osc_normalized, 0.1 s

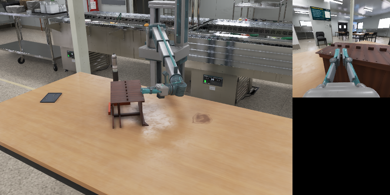R 958 458 167, 85 -51 15, -52 -86 1, 6. Base. Camera 2161 1266 763, -76 -50 -40, -54 84 -3

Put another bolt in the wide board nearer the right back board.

[0.000, 0.000, 0.000, 0.000, 0.000, 0.000, 0.56, 0.000, 0.000, 0.000]
